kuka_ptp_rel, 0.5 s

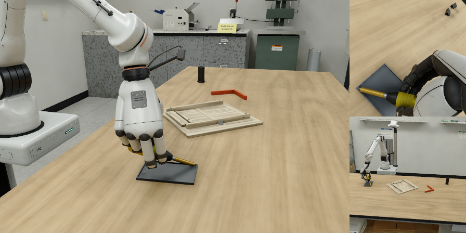R joints 12 17 105 -27 54 54, 613 -109 825, -4 39 -92, 34 -86 -38, 25, tips 21 43 176, 33 90 178, 8 89 178, -14 61 79, -32 60 72. Torso joints 380. Base. Camera 858 -742 1167, -28 90 -34, 96 29 -1

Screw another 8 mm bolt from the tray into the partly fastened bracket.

PTP_REL {A1 0.61, A2 -0.15, A3 0.72, A4 1.56, A5 -2.12, A6 -1.57}
GRIP(10.1)
SET_middle({middle_x -0.3, middle_y -1.0, middle_z 0.0})
